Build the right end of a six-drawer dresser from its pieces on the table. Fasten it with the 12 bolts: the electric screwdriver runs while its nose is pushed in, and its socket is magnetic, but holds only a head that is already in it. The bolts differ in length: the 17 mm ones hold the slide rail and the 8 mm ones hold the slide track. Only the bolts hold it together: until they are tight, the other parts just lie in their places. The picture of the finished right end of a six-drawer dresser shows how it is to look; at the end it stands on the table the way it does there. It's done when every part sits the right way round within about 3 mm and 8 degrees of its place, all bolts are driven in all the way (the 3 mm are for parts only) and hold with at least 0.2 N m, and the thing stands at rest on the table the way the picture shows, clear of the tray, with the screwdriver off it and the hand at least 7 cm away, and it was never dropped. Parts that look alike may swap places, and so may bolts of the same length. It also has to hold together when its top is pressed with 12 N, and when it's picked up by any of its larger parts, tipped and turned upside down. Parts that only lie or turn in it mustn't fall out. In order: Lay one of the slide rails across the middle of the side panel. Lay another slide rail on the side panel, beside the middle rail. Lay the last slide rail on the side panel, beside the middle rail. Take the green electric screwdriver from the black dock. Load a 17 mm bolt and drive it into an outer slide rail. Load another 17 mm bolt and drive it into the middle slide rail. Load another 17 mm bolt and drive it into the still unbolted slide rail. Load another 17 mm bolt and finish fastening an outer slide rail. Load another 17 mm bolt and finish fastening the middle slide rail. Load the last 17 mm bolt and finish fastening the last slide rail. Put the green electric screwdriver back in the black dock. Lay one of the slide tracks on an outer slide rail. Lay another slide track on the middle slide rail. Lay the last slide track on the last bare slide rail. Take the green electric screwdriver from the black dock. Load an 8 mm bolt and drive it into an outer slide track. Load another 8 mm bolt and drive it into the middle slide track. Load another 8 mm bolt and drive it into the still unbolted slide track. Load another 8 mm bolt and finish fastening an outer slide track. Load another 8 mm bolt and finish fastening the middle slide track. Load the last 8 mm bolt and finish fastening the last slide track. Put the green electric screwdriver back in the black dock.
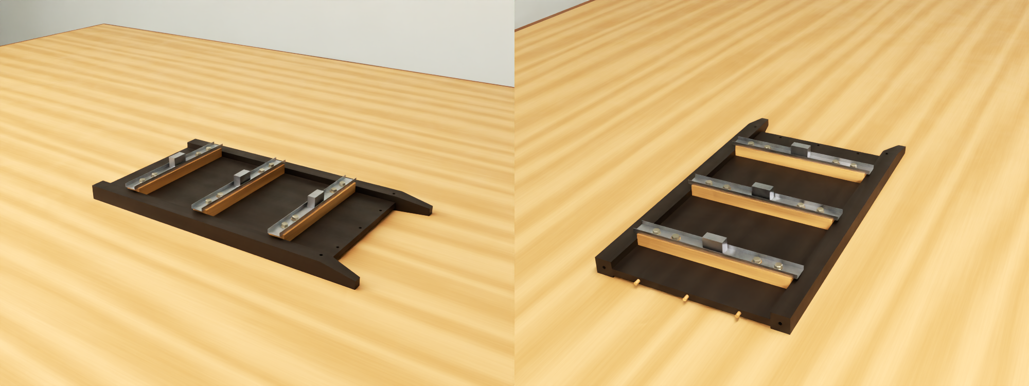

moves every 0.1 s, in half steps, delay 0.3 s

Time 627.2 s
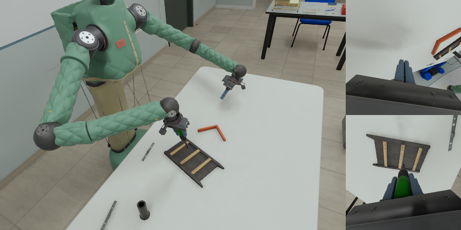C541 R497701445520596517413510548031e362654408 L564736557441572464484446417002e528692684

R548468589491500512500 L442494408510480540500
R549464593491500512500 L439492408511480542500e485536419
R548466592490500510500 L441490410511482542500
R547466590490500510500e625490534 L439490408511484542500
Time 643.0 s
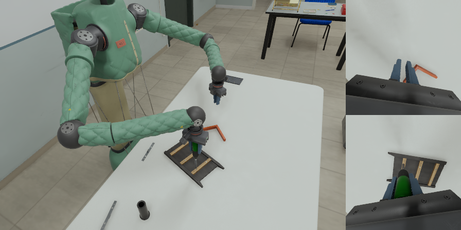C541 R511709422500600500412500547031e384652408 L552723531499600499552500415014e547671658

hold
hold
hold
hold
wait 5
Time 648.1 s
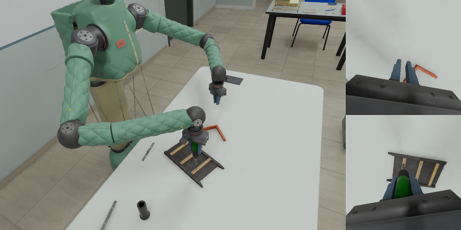C541 R511709422500600500412500547031e384652408 L552723531499600499552500415014e547671658

hold
hold
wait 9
R500498507
R502500509
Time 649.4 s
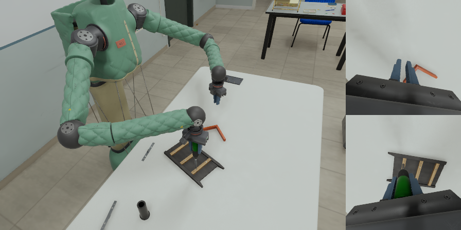C541 R511709422500600500412500547031e384652408 L552723531499600499552500415014e547671658

R503502510
R503502510
R502504509
R500504503
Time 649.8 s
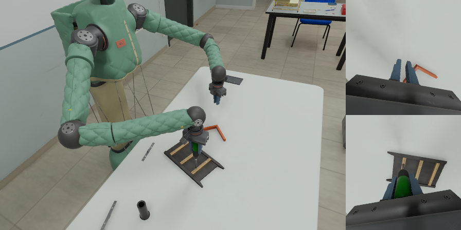C541 R511710423500600500412500547031e384653408 L552723531499600499552500415014e547671658

R498504501
R498504501
R498504504
R500504503
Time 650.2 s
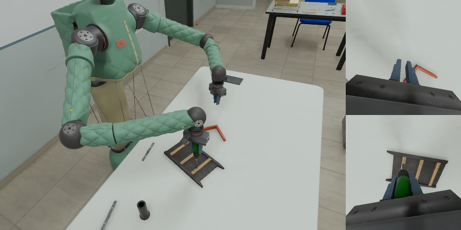C541 R512711423500600500412500547031e385653408 L552723531499600499552500415014e547671658

R500504503
R500504503
R500494503
hold
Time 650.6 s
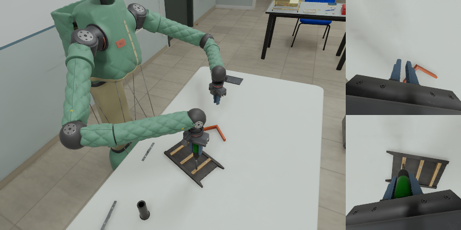C541 R512713423500600500412500547031e385654408 L552723531499600499552500415014e547671658

hold
hold
hold
hold
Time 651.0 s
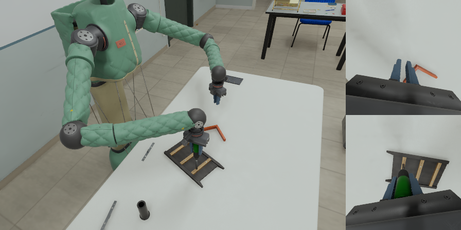C541 R512713424500600500412500547031e385654408 L552723531499600499552500415014e547671658

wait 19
R497496502
R496498501
hold
R500498503
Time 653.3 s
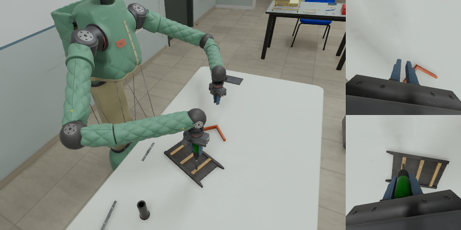C541 R512713424500600500412500547031e385654408 L552723531499600499552500415014e547671658

hold
hold
R500498503
hold
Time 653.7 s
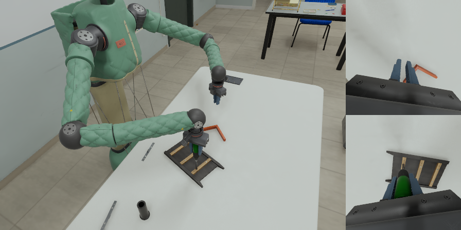C541 R511713423501600500412501547031e385654408 L552723531499600499552500415014e547671658

Re514522509
hold
hold
hold
hold
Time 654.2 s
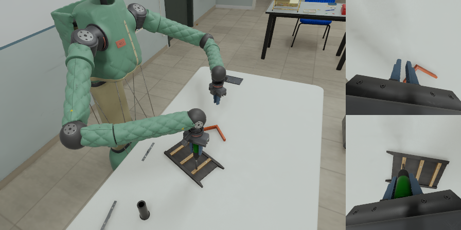C541 R512713423500600500412500547031e385655409 L552723531499600499552500415014e547671658

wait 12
R502498503
hold
R500498503
hold
hold
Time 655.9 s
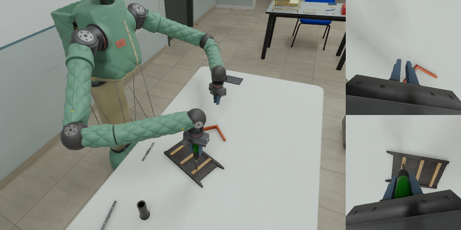C541 R512713423500600500412500547031e385656409 L552723531499600499552500415014e547671658

hold
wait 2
Re513518508
hold
hold
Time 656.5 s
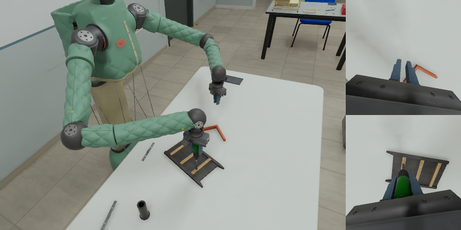C541 R512713423500600500412500547031e385656409 L552723531499600499552500415014e547671658

hold
hold
hold
hold
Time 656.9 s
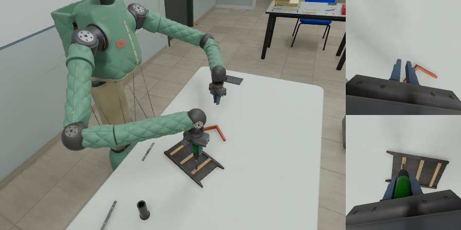C541 R512713423500600500412500547031e385658410 L552723531499600499552500415014e547671658

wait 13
R497498502
R496498501
R498498501
R501498504
hold
hold
hold
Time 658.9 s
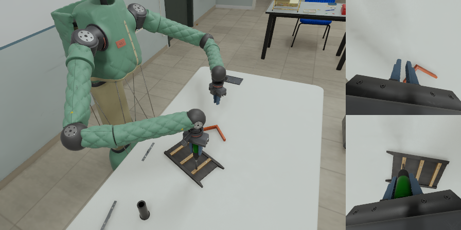C541 R511713423501600500412500547031e385658409 L552723531499600499552500415014e547671658

hold
Re514520509
hold
hold
hold
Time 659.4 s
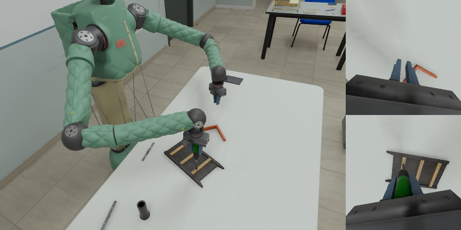C541 R512713424500600500412500547031e385658410 L552723531499600499552500415014e547671658

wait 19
R500498500
hold
R498498501
R498498504
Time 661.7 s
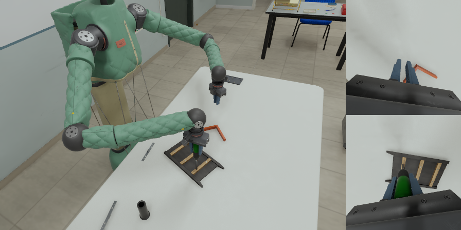C541 R512713424500600500412500547031e385659410 L552723531499600499552500415014e547671658

hold
hold
hold
hold
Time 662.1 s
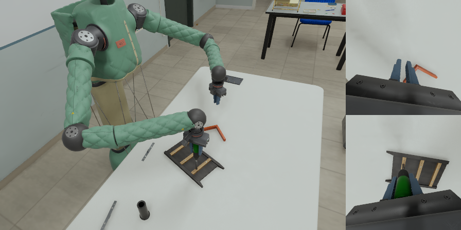C541 R512713423500600500412500547031e385659410 L552723531499600499552500415014e547671658

Re514518509
hold
hold
hold
hold
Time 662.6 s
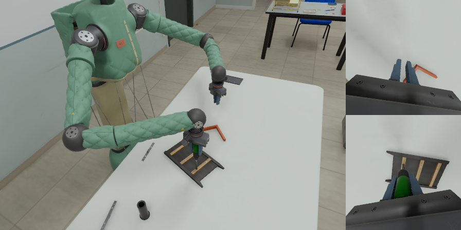C541 R512713424500600500412500547031e385660410 L552723531499600499552500415014e547671658

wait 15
R500502503
hold
R500502503
R500502503
R500504503
hold
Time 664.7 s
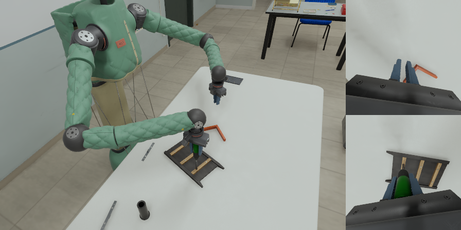C541 R512714424500600500412500547031e385661411 L552723531499600499552500415014e547671658

hold
hold
hold
hold
